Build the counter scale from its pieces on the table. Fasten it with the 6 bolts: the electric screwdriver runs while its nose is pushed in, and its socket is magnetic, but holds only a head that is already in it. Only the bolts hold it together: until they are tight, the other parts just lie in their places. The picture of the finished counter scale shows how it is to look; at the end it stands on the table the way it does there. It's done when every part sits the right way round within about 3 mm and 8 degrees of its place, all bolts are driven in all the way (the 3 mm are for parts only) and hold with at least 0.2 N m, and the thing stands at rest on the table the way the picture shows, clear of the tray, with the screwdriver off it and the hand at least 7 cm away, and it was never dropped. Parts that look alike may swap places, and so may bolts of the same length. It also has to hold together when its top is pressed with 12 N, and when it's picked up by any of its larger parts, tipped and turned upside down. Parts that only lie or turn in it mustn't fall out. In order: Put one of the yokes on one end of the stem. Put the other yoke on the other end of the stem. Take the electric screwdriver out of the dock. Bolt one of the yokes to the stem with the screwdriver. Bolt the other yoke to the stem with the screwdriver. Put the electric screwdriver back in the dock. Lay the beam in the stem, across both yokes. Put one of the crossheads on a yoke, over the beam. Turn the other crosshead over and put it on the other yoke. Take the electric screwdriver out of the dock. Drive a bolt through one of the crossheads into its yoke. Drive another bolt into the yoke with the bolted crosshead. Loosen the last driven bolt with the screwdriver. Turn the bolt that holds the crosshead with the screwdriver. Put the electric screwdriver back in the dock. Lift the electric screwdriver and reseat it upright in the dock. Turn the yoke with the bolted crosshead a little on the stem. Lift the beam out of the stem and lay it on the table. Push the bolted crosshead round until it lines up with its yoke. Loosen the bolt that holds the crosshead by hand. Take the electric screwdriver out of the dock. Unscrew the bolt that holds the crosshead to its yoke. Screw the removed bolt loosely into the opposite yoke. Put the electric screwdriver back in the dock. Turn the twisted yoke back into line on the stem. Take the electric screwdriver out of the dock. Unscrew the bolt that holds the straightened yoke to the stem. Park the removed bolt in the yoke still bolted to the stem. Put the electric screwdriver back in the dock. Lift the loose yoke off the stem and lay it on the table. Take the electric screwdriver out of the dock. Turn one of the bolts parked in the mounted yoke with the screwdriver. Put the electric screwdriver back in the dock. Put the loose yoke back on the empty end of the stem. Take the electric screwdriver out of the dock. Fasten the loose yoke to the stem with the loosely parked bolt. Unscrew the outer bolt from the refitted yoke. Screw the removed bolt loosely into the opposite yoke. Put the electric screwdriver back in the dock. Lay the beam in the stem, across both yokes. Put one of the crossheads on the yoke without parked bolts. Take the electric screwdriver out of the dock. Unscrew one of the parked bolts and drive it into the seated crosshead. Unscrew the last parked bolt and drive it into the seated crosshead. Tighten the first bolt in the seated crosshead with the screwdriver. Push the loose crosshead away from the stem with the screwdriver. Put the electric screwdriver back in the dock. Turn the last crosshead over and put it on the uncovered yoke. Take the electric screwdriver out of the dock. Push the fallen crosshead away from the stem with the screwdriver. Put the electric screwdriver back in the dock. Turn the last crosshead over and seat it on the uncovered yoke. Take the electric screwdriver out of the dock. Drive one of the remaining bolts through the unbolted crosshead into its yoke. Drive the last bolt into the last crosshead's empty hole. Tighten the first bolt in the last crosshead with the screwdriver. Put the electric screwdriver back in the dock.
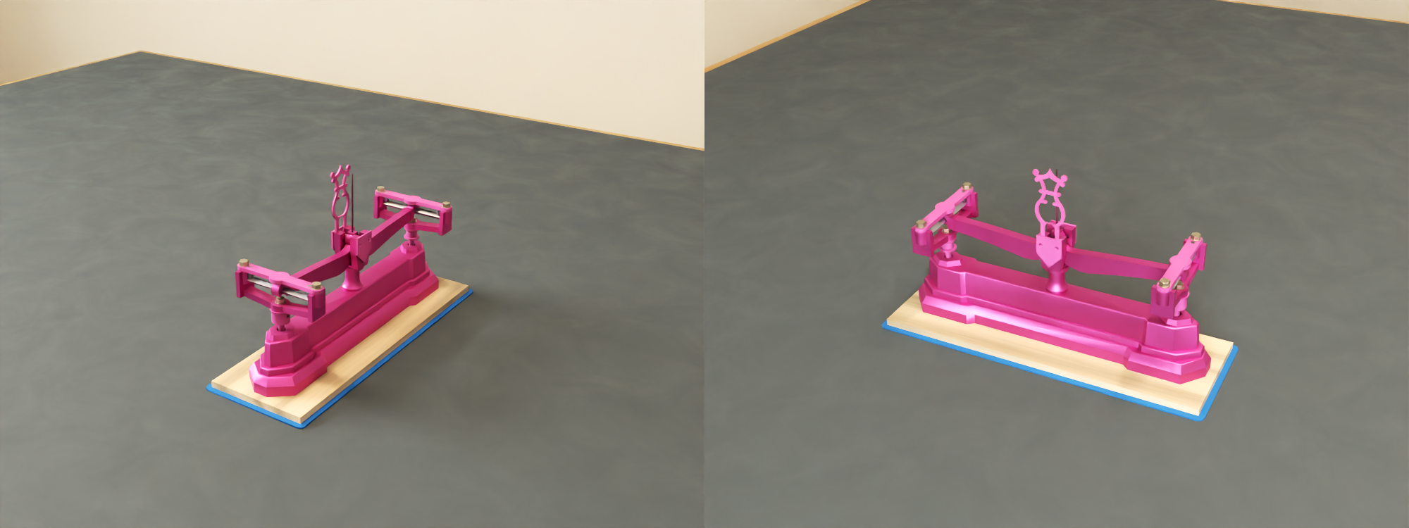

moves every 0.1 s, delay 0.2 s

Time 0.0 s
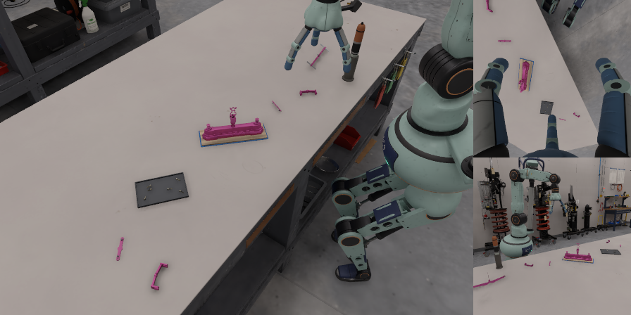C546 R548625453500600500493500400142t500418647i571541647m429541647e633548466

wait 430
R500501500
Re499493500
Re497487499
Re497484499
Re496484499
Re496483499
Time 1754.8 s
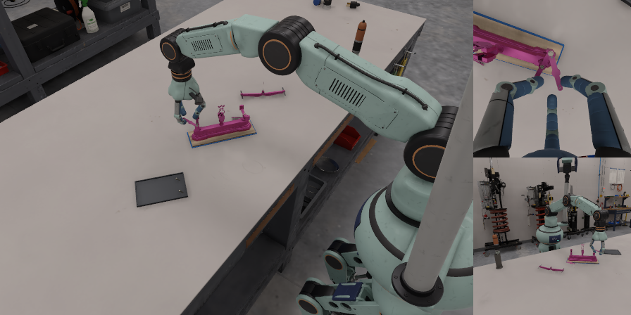C546 R456692475500600500401500488032t500476647i521512647m480512646e526604429

hold
hold
hold
hold
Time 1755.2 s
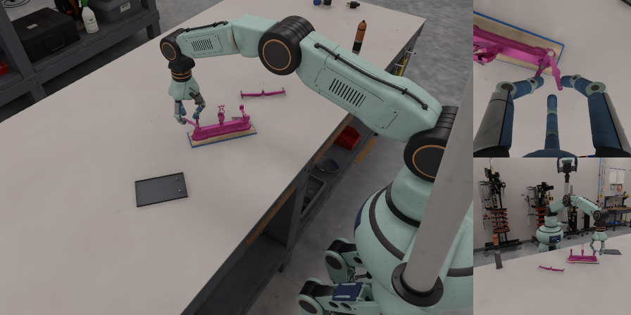C546 R456692475500600500401500488032t500476647i521512646m480512646e526604429

hold
hold
hold
hold
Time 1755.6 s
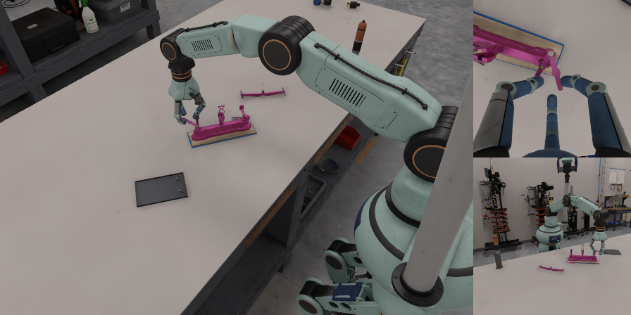C546 R456692475500600500401500488032t500476647i521512646m480512646e526604429

hold
hold
hold
hold
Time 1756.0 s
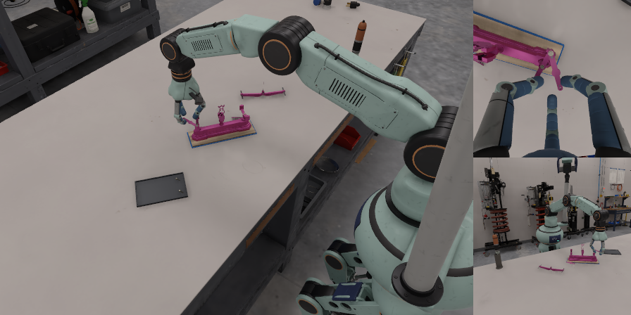C546 R456692475500600500401500488032t500476647i521512646m480512646e526604429

hold
hold
hold
hold
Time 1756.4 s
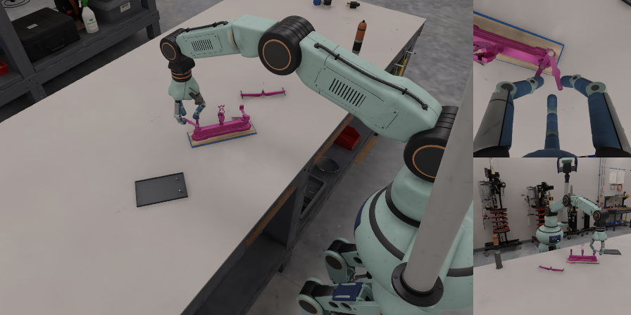C546 R456692475500600500401500488032t500476647i521512646m480512646e526604429

hold
Ri496497499
hold
hold
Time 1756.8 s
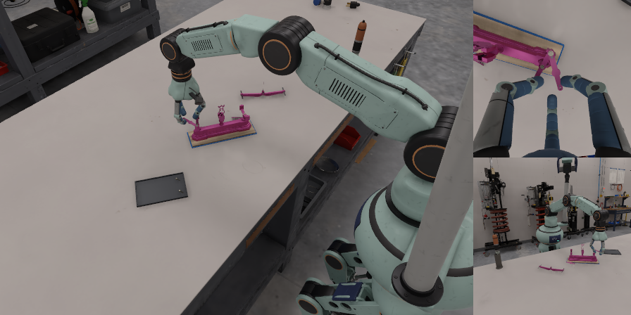C546 R456692475500600500401500488032t500476647i521512646m480512646e526604429

hold
hold
hold
hold
